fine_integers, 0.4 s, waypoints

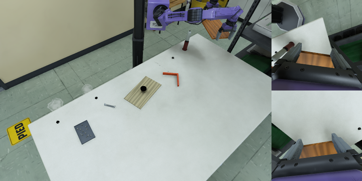R 584 -295 263, 0 -2 -100, -98 -19 1, 94. L 524 37 263, 0 2 -100, 98 19 0, 94. Base. Camera -36 -1505 1088, -4 61 -79, 100 7 0
58401,-29490,26294,24042,-19933,163,9399,52445,3737,26337,-19967,-24081,-168,9400,0,0,0

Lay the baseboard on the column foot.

59216,-26203,26548,24551,-19523,-15,9400,52092,5346,26616,-19548,-24578,41,9400,-6360,-743,2390
